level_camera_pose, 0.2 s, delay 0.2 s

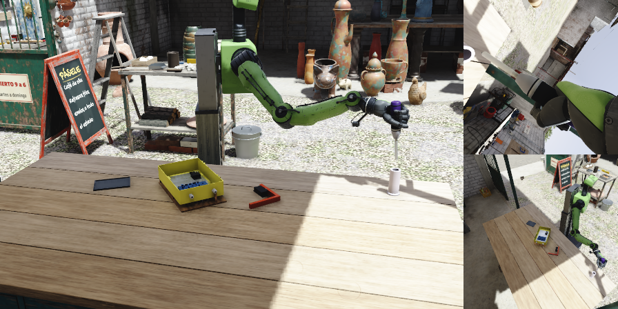R 608 534 1627, 26 9 -96, 96 8 26, 0, tips 35 62 104, 20 36 73, 5 35 72, -9 31 68. Base. Camera 1590, -1 37 93, 100 3 0
R652634657526509404596508526000t500500500i500500500m500500500r500500500 B500500500

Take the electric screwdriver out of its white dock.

R652634657526510404596508527000t498512493i500507479m500505479r500509478
